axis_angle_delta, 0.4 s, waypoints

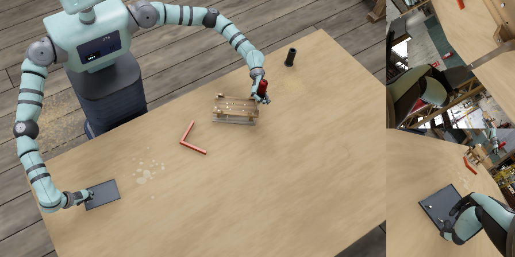R 574 -337 29, 0 0 -100, -1 100 0, 5, tips 15 27 90, 15 53 92, 5 36 62. L 643 507 207, 91 24 -33, -26 96 -4, 0, tips 12 -36 102, 17 -39 103, 4 -34 101. Base. Camera 1260 -231 1492, -44 27 -86, 51 86 0

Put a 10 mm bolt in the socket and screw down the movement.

right position: 0.0 0.0 0.0; gripper: 0.5; thumb: 0.0 0.0 0.0; middle: 0.0 0.0 0.0
left position: -1.2 -1.2 0.5; rotation: 0.75 -0.66 0.00 8.2; thumb: 0.7 -2.1 -1.0; index: -0.2 2.3 -1.6; middle: 0.1 0.2 -0.2
base: 0.0 0.0 0.0
